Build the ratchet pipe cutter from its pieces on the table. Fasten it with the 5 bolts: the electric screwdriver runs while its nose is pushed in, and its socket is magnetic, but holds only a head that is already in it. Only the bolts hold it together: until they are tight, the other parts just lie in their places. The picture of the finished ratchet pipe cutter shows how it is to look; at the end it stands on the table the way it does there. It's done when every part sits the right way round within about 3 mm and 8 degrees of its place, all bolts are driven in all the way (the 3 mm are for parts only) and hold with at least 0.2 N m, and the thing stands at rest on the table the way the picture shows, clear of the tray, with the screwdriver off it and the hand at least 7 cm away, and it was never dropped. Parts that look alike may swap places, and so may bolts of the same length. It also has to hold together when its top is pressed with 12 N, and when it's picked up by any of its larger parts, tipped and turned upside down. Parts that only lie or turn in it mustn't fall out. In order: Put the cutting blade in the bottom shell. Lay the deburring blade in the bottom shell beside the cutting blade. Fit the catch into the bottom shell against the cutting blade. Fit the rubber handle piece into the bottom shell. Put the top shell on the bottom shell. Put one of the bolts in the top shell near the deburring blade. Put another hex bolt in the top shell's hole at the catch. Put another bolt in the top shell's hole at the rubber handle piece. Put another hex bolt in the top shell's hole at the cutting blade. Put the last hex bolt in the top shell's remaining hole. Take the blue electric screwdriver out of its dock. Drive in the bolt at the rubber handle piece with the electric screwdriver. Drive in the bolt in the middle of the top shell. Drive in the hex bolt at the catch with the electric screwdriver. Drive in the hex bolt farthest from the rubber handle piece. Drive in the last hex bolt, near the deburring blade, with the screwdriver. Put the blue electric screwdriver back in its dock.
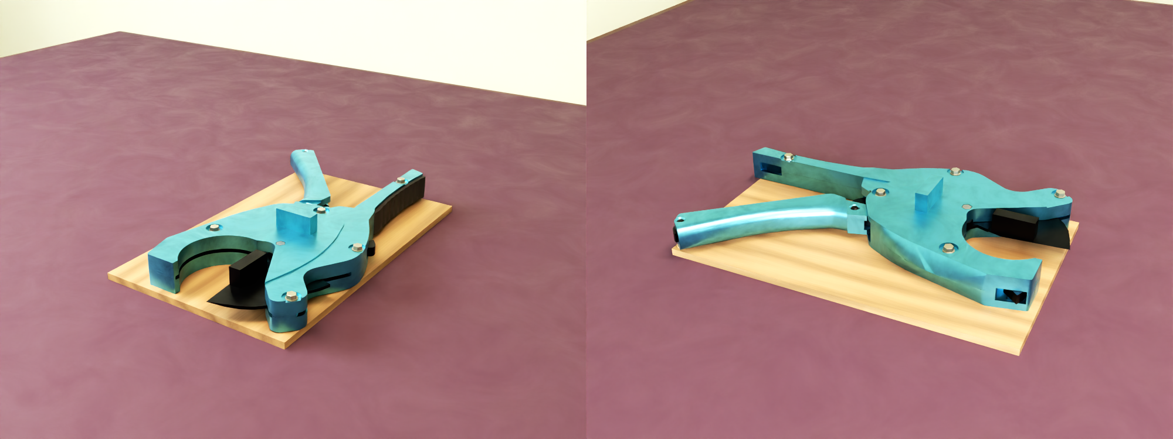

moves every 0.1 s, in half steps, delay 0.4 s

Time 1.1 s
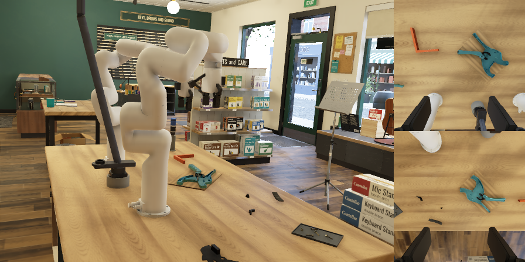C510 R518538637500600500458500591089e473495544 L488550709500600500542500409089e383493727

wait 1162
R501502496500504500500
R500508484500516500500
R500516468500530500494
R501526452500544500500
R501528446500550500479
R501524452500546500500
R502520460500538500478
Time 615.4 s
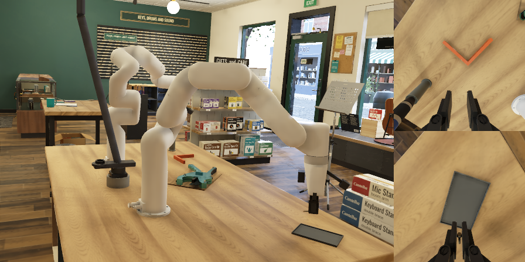C510 R605609546509600497472499404008e506502563 L473585781500600500467500406026e418498692

R471474591493502479500
R469474591493500479500
R465480590493500479500
R461482590493500479500
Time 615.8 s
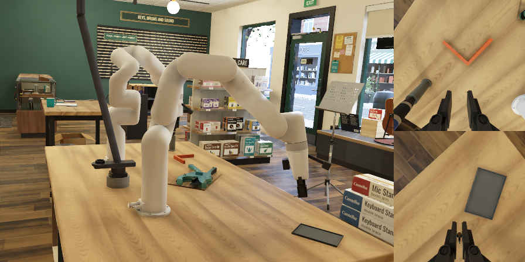C510 R601603563523597492471498404008e497497568 L473585781500600500467500406026e418498692

R457482591493500479500
R456486587493502479500
R451488592493502479500
R452488586493502479500
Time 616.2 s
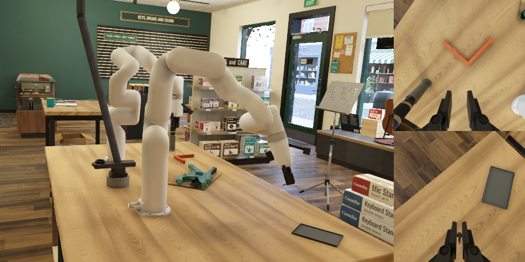C510 R593598586540590486471498404008e482492572 L473585781500600500467500406026e418498692

R448488586493500479500
R448492584493500479500
R446496583493502479500
R445498579493502479500
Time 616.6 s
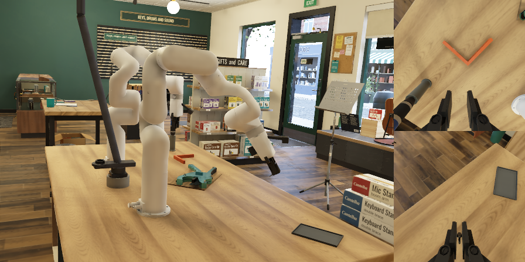C510 R582595605554582481470498405008e475491572 L473585781500600500467500406026e418498692

R442498581493500479500
R438500580493502479500
R436502580493502479500
R435506578493502479500
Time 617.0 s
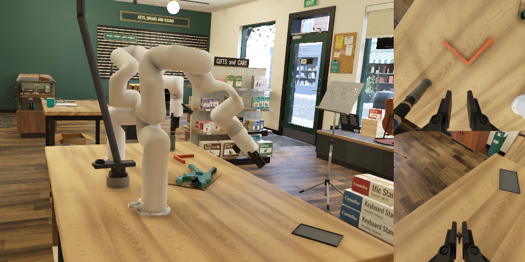C510 R572594621565572477469498405008e472491574 L473585781500600500467500406026e418498692

R433510576493502479500
R427512573493500479500
R426510567493500479500
R424510566493500481500
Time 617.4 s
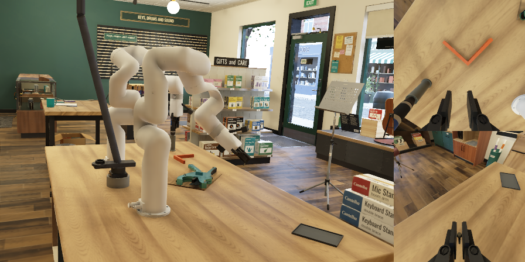C510 R559594638576560474468499405008e474492579 L473585781500600500467501406026e418498692

R422512566493502481500e539542582
R421516564493502479500
R421520562493500479500
R421524562493500481500
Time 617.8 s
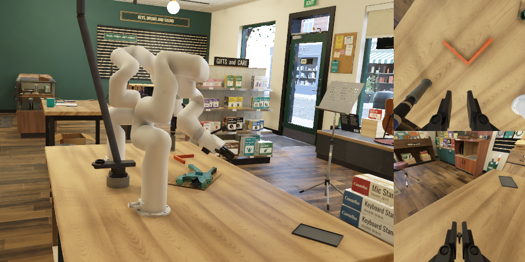C510 R541596655585544471468500405008e483497594 L473585781500600501467501406026e418498692

R424528556493502481500
R431540547492502483500
R449554533494500487500
R475556517497500492500
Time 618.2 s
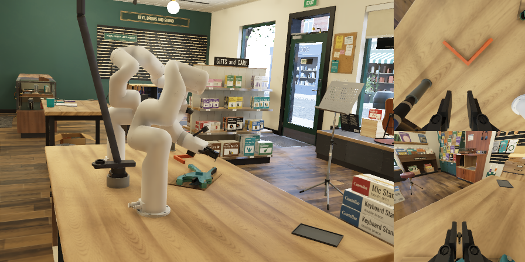C510 R524600669590531469468501405008e487508613 L473585781500600501467501406026e418498692

R489550509
R497532504
R500514500
hold
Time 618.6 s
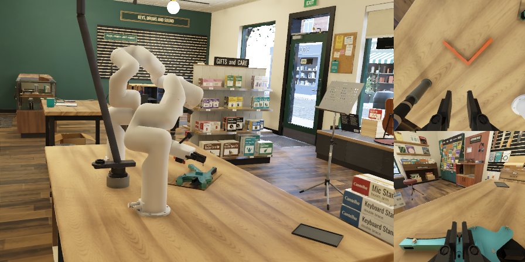C510 R512610677592520468467500406008e482523628 L473585781500600500467501406026e418498692

hold
hold
hold
hold
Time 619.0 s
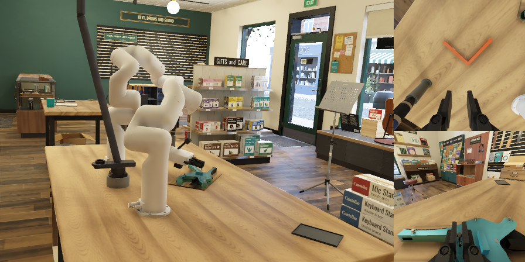C510 R512614677593520468467501406008e482526631 L473585781500600500467500406026e418498692

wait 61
R500504498502500500500
R501506496
R501506496502500500500
R500504498
R502504500
R500506500
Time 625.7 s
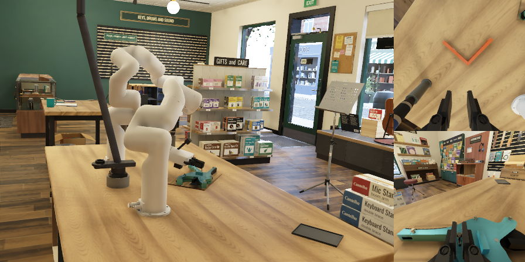C510 R512615677593521468467501406008e482525630 L473585781500600500467500406026e418498692

R500506500
R500506500
R500506500
R500506500
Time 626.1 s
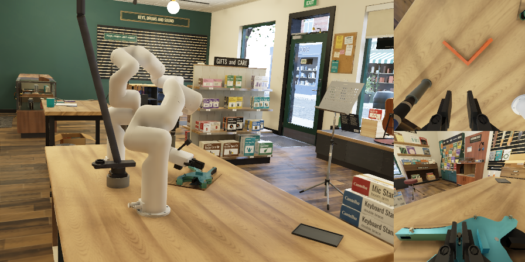C510 R512616677592521468467502406008e482526630 L473585781500600500467500406026e418498692

R500504500
R500504500
R500506500
R500506500
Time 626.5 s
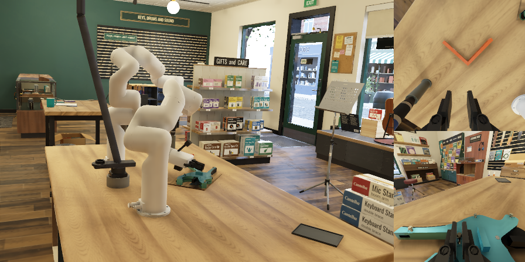C510 R512617677592521468467502406008e482527631 L473585781500600500467500406026e418498692

R500504500
R500506500
R500506500
R500504500
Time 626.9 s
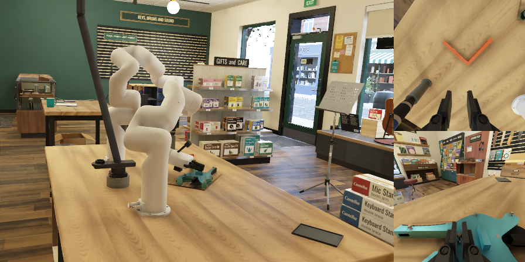C510 R512618677592521468467502406008e482527632 L473585781500600500467500406026e418498692

hold
hold
hold
hold
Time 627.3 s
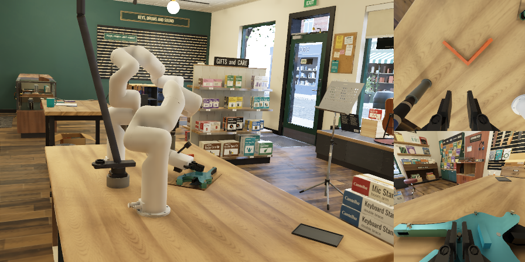C510 R512619677593521468467502406008e482528632 L473585781500600500467500406026e418498692

R500502500
R500504500
R500504500
hold
R500502500
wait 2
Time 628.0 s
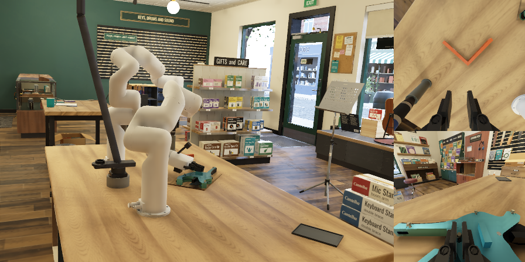C510 R512620677593521468467502406008e482528632 L473585781500600500467500406026e418498692

Re492496501
hold
hold
hold
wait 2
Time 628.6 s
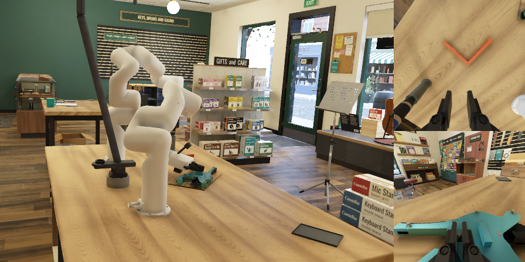C510 R512620677593521468467502406008e481528632 L473585781500600500467500406026e418498692

hold
hold
hold
hold
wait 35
